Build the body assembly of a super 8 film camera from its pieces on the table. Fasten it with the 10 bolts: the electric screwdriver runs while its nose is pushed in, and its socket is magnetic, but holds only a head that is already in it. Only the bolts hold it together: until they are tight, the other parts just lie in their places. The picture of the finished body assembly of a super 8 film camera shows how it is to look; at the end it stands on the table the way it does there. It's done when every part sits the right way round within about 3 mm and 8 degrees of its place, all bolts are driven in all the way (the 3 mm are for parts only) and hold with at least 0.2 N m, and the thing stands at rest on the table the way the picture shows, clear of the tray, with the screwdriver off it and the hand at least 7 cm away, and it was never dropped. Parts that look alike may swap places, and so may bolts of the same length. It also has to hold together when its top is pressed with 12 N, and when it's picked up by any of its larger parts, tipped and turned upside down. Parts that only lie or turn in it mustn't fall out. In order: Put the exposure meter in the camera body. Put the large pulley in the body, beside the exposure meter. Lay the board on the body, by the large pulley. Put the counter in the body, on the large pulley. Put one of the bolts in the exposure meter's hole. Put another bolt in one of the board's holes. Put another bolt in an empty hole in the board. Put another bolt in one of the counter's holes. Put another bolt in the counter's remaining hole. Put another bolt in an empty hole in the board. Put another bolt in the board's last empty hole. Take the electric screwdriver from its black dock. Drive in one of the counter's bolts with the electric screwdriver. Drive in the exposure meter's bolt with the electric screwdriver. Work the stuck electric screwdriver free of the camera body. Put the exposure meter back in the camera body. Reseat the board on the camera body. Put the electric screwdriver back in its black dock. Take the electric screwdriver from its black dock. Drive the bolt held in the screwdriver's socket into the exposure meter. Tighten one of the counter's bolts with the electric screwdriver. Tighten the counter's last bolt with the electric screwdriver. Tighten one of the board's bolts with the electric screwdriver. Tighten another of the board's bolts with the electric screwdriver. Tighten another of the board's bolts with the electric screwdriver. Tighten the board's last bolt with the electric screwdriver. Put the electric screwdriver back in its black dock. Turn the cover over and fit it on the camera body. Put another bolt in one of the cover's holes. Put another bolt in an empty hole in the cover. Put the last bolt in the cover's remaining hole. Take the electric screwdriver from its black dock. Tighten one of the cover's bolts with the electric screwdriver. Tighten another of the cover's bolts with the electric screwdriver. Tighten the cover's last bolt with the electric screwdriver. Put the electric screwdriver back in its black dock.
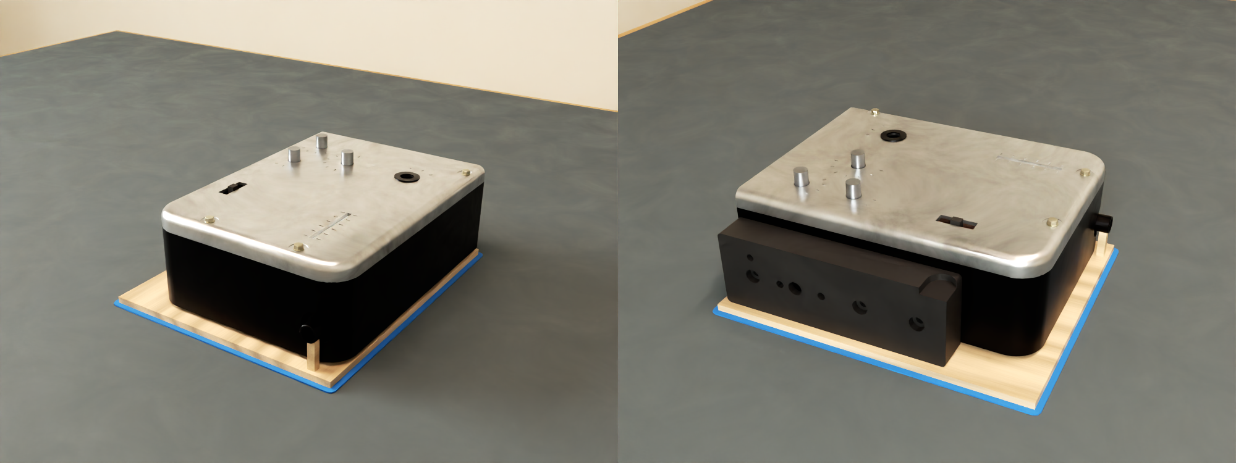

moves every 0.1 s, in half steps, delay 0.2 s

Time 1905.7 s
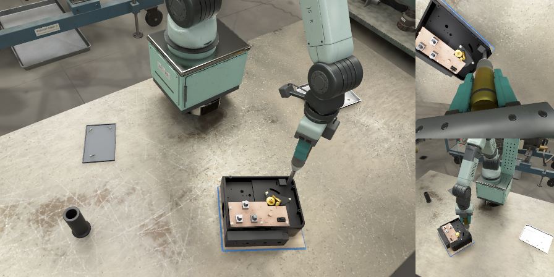C553 R570653357506600496557499582034e535538409

hold
hold
hold
R498500501
